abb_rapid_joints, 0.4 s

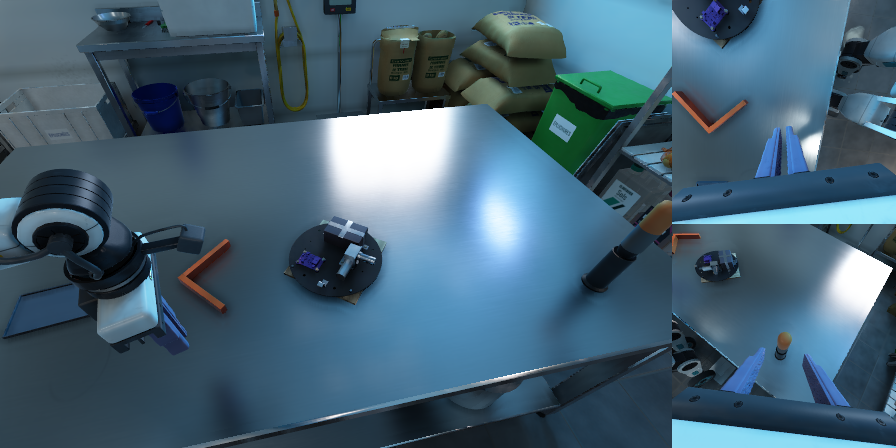R joints 100 73 -90 53 -66 85 118, 522 -564 1024, 37 35 -86, 69 -73 0, 70. L joints 62 64 -69 131 -102 95 4, 340 249 878, 1 -1 -100, -87 -50 0, 9. Torso joints 356. Base. Head 3 45. Camera 151 4 1327, 70 4 -71, 5 -100 0
T_ROB_R: MoveAbsJ [100.2,73.4,-90.1,53.4,-66.4,85.5,117.5], vmax, fine, tool0;
T_ROB_R: g_MoveTo 69.8;
T_ROB_L: MoveAbsJ [62.4,63.8,-68.6,130.5,-101.5,94.7,4.0], vmax, fine, tool0;
T_ROB_L: g_MoveTo 9.4;
Set_torso [356.0];
Set_base [0.0,0.0,0.0];
Set_head [3.1,45.5];

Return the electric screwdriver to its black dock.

Stop;
